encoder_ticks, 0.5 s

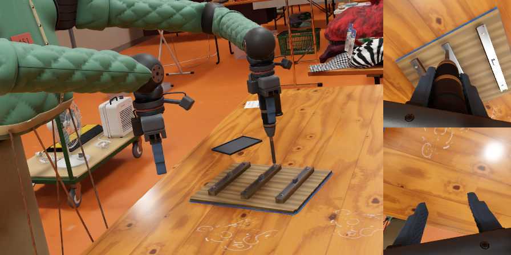R joints 94 54 -112 127 -100 74 44, 600 -212 202, 0 0 -100, 50 -87 0, 60. L joints 70 47 -81 107 75 -88 99, 736 204 174, 0 1 -100, 64 -77 -1, 35. Torso joints 758. Camera 1190 -1274 635, -41 87 -29, 91 38 -15
3123,2660,775,3488,914,2888,2544,60,2841,2586,1123,3271,2897,1048,3176,35,758

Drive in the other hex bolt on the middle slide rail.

3123,2660,775,3487,914,2888,2544,60,2837,2583,1122,3266,2895,1050,3175,25,758
